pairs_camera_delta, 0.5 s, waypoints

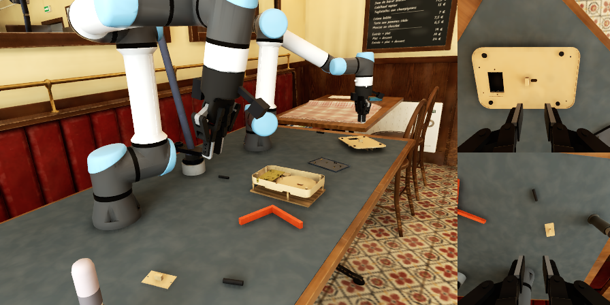R -30 -17 610, -15 89 44, -54 30 -79, 24. L 640 -170 1492, 5 96 26, 2 26 -97, 29. Camera 1257, -6 -95 -32

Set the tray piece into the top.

L: position x=+10 y=+63 z=+31 rotation rx=+0.1 ry=-0.4 rz=-0.6
